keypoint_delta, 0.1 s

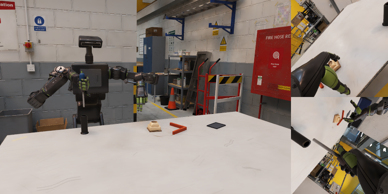R -374 199 1235, 14 25 -96, 97 15 18, 0, tips 65 96 79, 21 36 80, 5 34 78, -12 32 73, -28 42 73. L -39 347 1408, 1 100 0, -9 0 100, 96, tips 15 11 123, 23 -104 125, 6 -104 125, -10 -40 66, -21 -40 60. Base. Camera 468, 0 19 98, 100 -1 0

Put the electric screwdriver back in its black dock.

R505505482500501501500501501t499500501i500500495m500501493r500502495l500500497 L500500500500500496499500505t500500500i501501501m500499499l500500500 B500500500
